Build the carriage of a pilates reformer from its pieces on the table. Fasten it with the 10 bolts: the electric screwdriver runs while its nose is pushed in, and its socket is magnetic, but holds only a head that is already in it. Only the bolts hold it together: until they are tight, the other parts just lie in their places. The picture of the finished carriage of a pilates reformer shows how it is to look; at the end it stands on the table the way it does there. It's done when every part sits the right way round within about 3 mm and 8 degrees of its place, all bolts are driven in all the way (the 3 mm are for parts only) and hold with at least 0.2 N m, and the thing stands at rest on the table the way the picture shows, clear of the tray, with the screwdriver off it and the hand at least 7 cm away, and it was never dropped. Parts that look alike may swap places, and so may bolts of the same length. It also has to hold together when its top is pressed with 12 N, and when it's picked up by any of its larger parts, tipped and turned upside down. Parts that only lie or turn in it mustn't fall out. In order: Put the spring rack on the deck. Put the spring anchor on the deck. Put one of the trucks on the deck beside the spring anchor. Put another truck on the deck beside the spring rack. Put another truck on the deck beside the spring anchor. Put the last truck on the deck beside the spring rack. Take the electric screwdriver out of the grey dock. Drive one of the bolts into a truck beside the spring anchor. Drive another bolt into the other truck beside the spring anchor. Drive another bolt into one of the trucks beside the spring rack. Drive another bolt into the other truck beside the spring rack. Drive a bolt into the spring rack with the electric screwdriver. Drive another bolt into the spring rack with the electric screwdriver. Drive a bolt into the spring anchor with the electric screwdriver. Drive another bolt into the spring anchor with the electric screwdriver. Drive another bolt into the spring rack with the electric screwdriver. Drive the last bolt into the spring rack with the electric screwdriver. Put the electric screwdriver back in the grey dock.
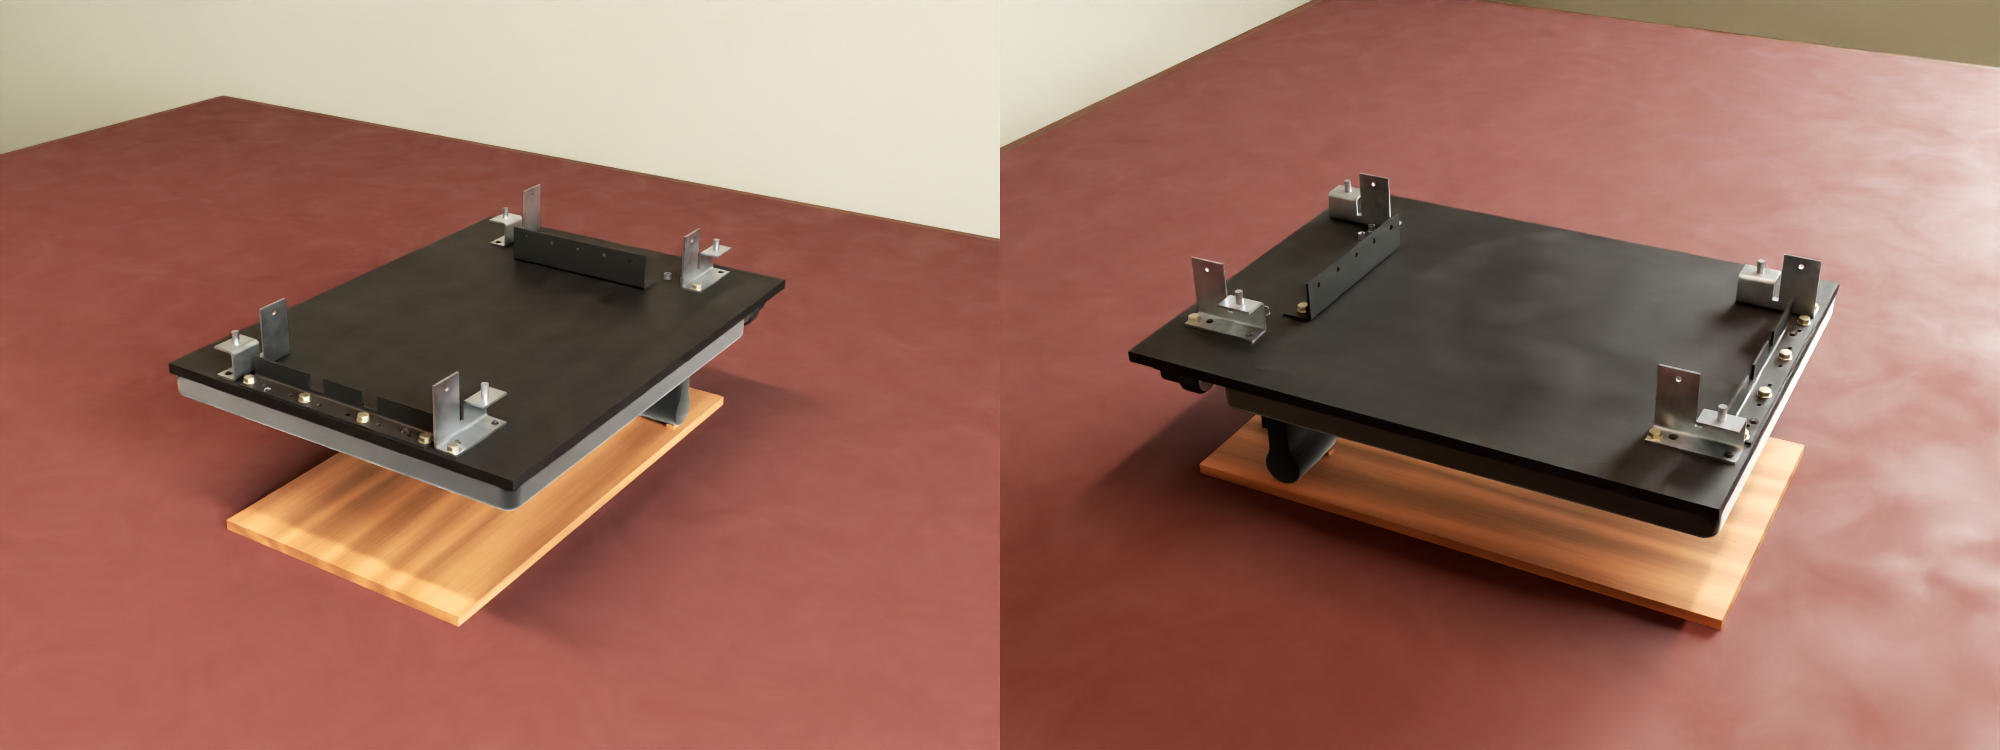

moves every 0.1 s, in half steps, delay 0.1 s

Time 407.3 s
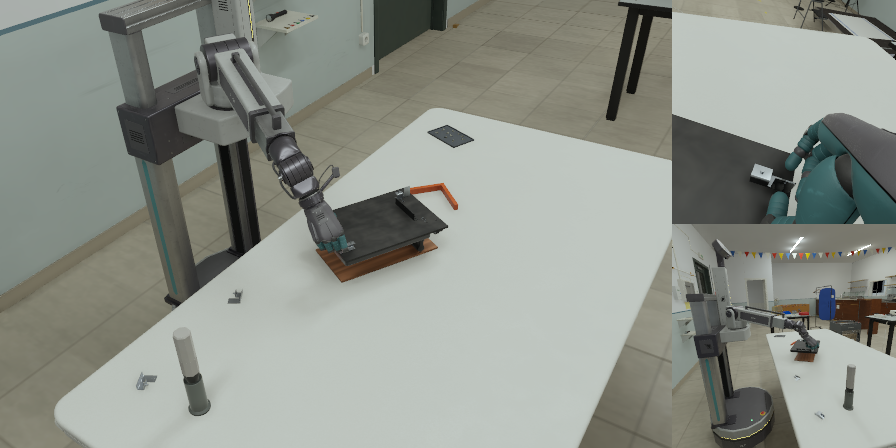C534 R489742586527592527533517407009t517527604i518568606m507536587r491531578l482532570e453687620

R492470491
R493476492
R496484493
hold
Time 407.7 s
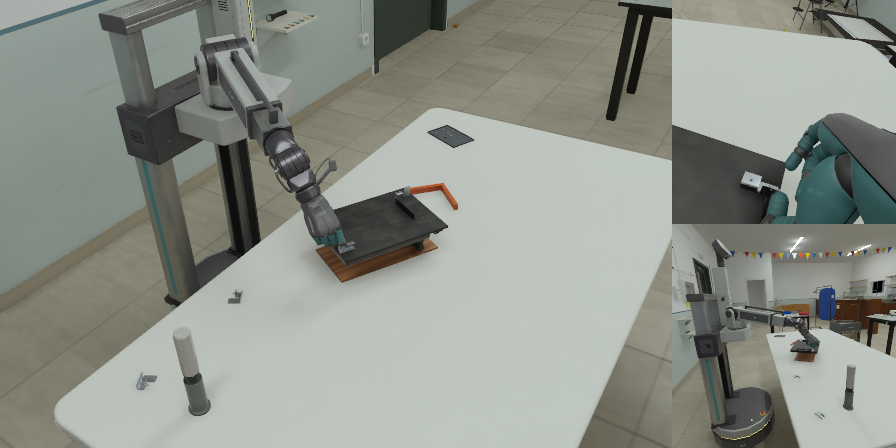C534 R487736585527592527533517407009t517527604i518568606m507536587r491531578l482532570e451683619

hold
hold
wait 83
R502498499
R502490499
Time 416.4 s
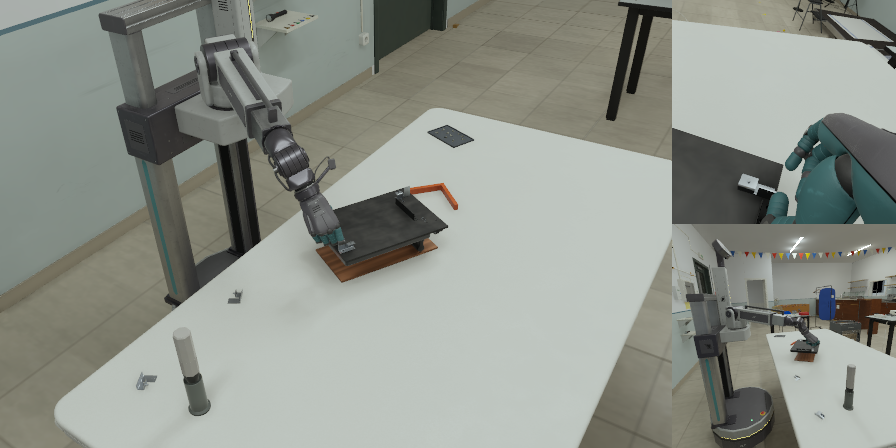C534 R487735584527592527533517407009t517527604i518568606m507536587r491531578l482532570e451682618

R502484499
R500484500
R500488500
hold
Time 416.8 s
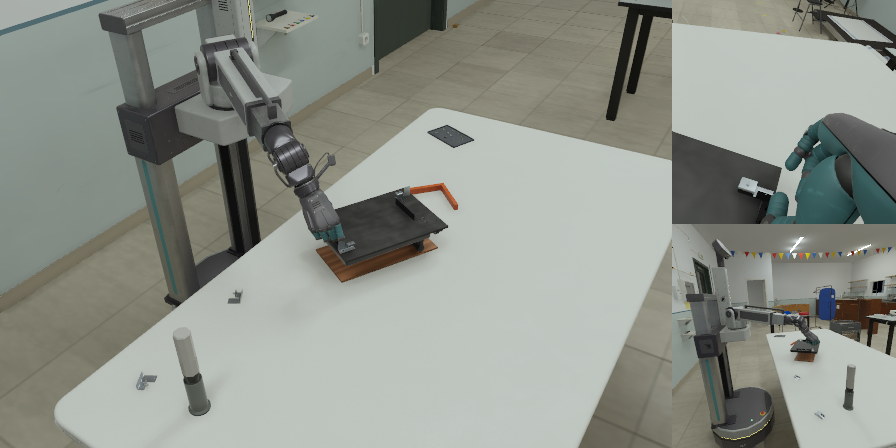C534 R487732584527592527533517407009t517527604i518568606m507536587r491531578l482532570e451680618

R502498499
hold
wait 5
B502494500
B506481500
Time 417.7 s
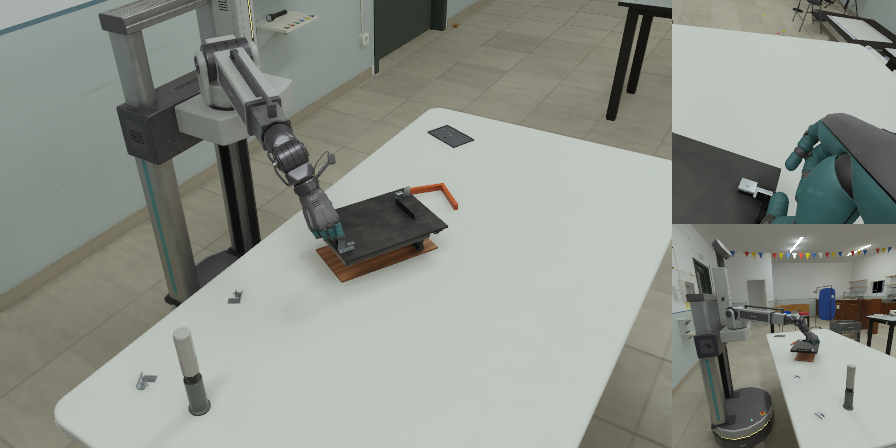C534 R487731584527592527533517407009t517527604i518568606m507536587r491531578l482532570e451679618

B511466500
B513457500
B514456500
B512463500
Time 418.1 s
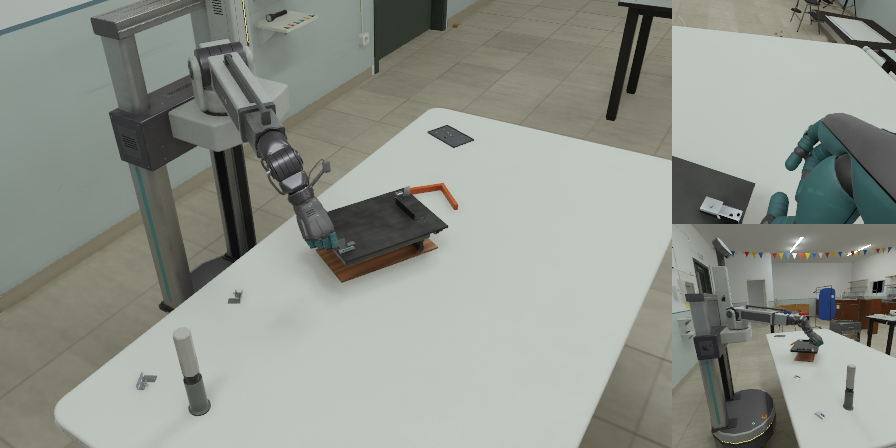C534 R483732571527592527533517407009t517527604i518568606m507536587r491531578l482532570e447679606

B507477500
hold
hold
hold
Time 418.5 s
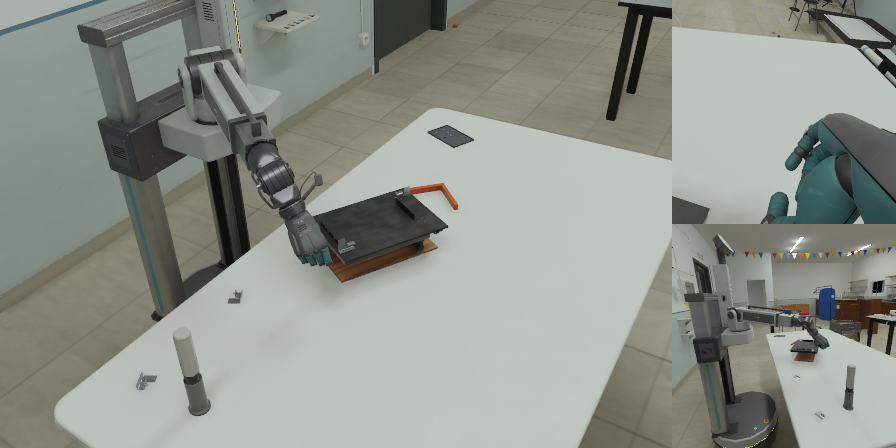C534 R480732561527592527533517407009t517527604i518568606m507536587r491531578l482532570e444679596

hold
hold
hold
hold
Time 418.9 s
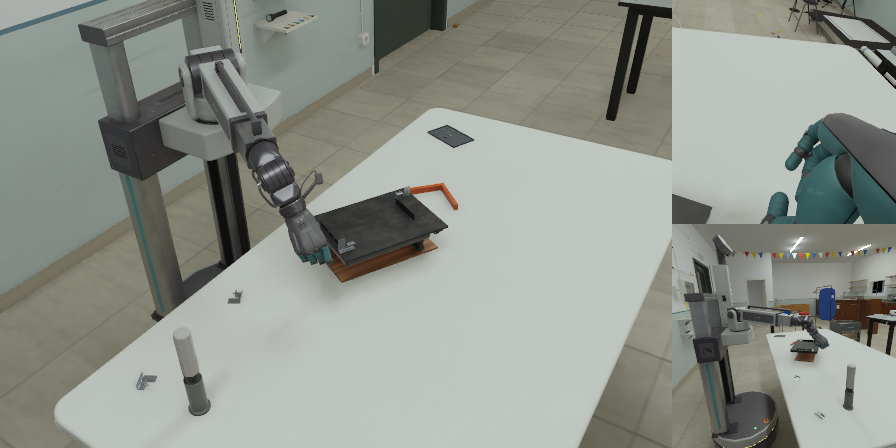C534 R480731561527592527533517407009t517527604i518568606m507536587r491531578l482532570e444679595

hold
hold
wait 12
R498502497500502500500t500497500i500502500
R489504493500506500500i500503500
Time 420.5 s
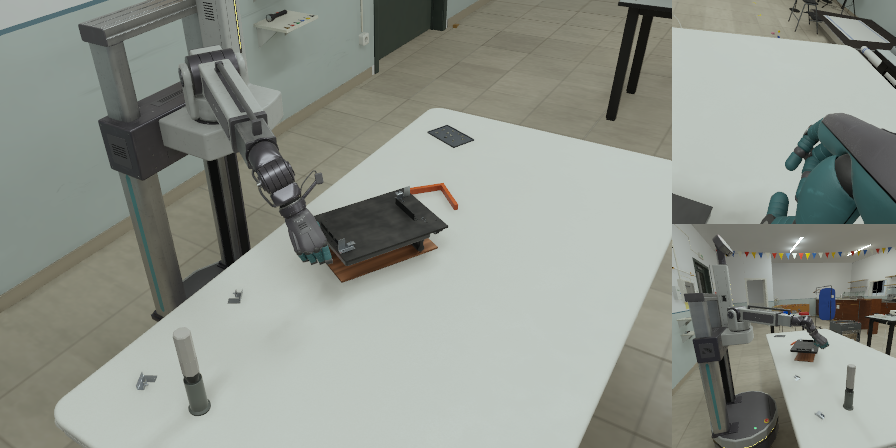C534 R480731561527592527533517407009t517527604i518568606m507536587r491531578l482532570e444679596

R477506488502512499500
R464508482503520498500
R452512472504526500500
R440514468504532500500
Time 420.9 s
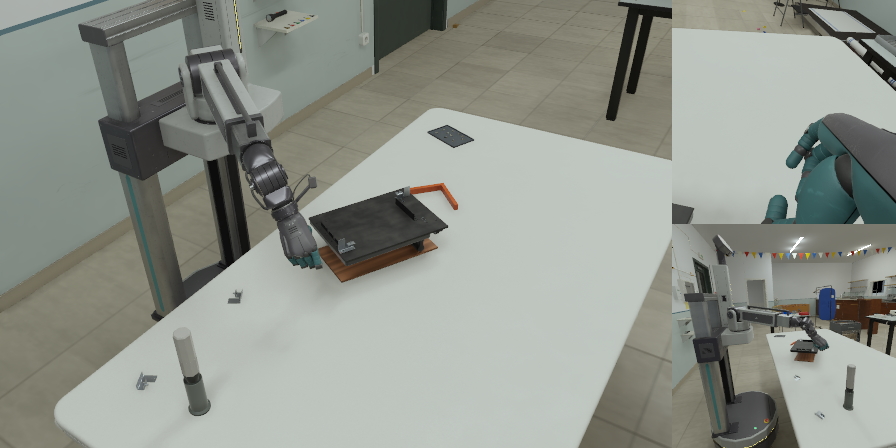C534 R474733558531592525523518404014t517525604i518571606m507536587r491531578l482532570e441680595

R434514466504536500500
R430516467504538500500
R432516466504538500500
R431516464504538500500
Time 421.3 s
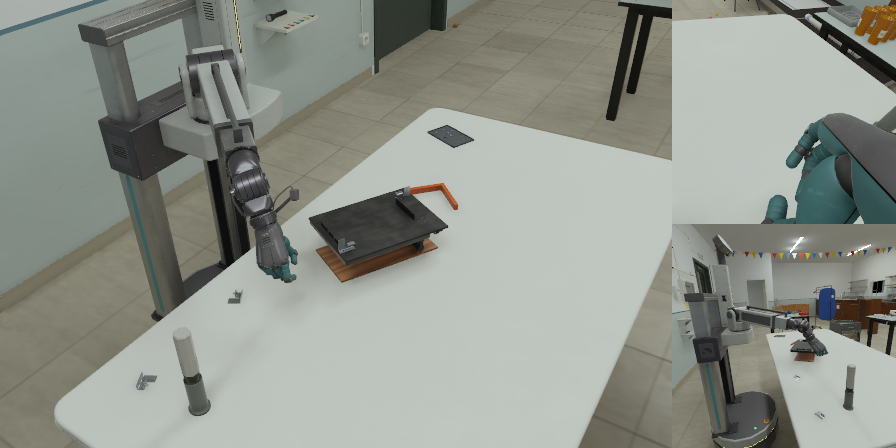C534 R459736551538590520497522403014t517524604i518571606m507536587r491531578l482532570e432682593

R431516464504538500500
R432516466505538501500
R432516466505538501500
R432518466504538500500
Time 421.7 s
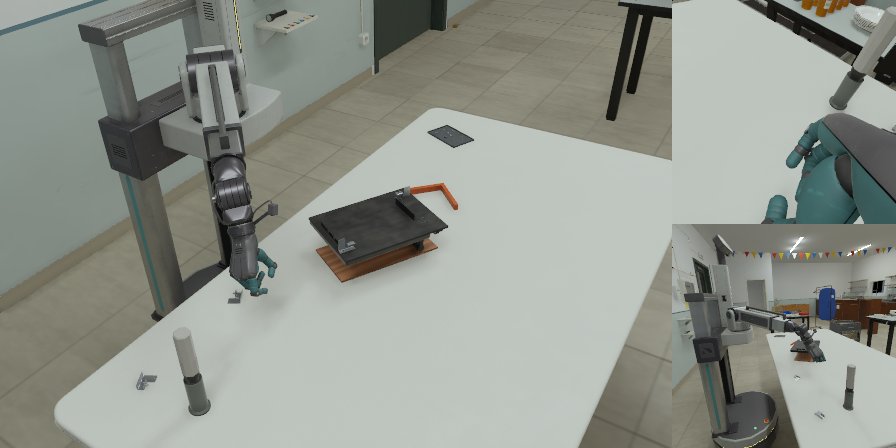C534 R445739543543589512471526408014t517524604i518571606m507536587r491531578l482532570e424684589

R433518465504536500500
R432516463504536502500
R432514463504538502500
R433516465504538500500
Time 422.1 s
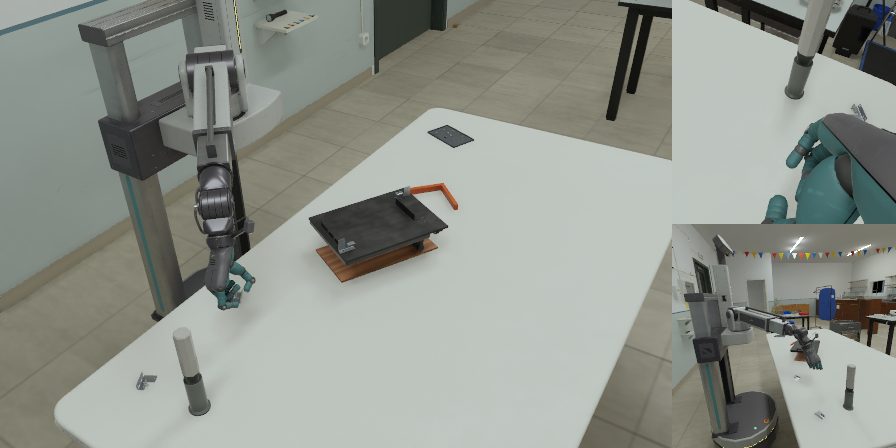C534 R430743535546589503448530420014t517524604i518571606m507536587r491531578l482532570e416687584

R433516465504538500500
R433516465504538500500
R433514465504538500500
R435514464504538500500
